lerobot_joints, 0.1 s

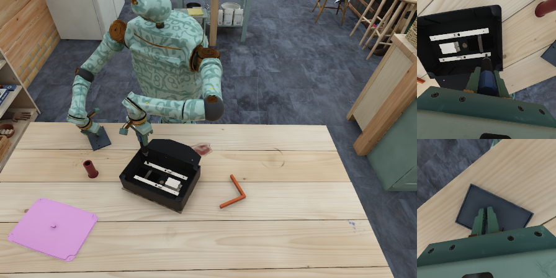R joints 46 35 -55 89 109 -132 -96, 411 -233 18, -32 -4 -95, -13 99 0, 6. L joints 100 36 -95 110 122 -105 92, 448 136 222, 1 0 -100, -25 -97 0, 27. Torso joints 320. Base. Camera 966 694 1083, -59 -28 -76, -47 88 4
{"right_j1.pos": 45.9, "right_j2.pos": 34.6, "right_j3.pos": -54.5, "right_j4.pos": 89.4, "right_j5.pos": 109.3, "right_j6.pos": -132.4, "right_j7.pos": -95.8, "right_grip.pos": 6, "left_j1.pos": 100.1, "left_j2.pos": 36.3, "left_j3.pos": -94.6, "left_j4.pos": 110.4, "left_j5.pos": 122.4, "left_j6.pos": -104.5, "left_j7.pos": 92.1, "left_grip.pos": 25, "t1.pos": 320.0, "forward.pos": 0.0, "left.pos": 0.0, "turn_left.pos": 0.0}

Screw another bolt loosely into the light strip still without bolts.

{"right_j1.pos": 45.7, "right_j2.pos": 34.6, "right_j3.pos": -54.4, "right_j4.pos": 89.4, "right_j5.pos": 109.0, "right_j6.pos": -132.2, "right_j7.pos": -96.1, "right_grip.pos": 3, "left_j1.pos": 100.3, "left_j2.pos": 36.2, "left_j3.pos": -94.5, "left_j4.pos": 110.1, "left_j5.pos": 122.9, "left_j6.pos": -104.7, "left_j7.pos": 91.9, "left_grip.pos": 0, "t1.pos": 319.8, "forward.pos": 0.0, "left.pos": 0.0, "turn_left.pos": 0.0}
